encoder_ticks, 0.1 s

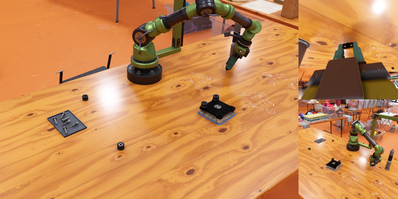R joints -28 54 46 85 -54 91 12, 204 365 41, -28 -24 -93, 64 -77 0, 29. Camera 1199 -852 815, -68 50 -54, 59 81 1
1724,2662,2570,3012,1433,3082,2186,29

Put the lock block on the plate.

1775,2612,2599,3107,1439,2949,2316,0
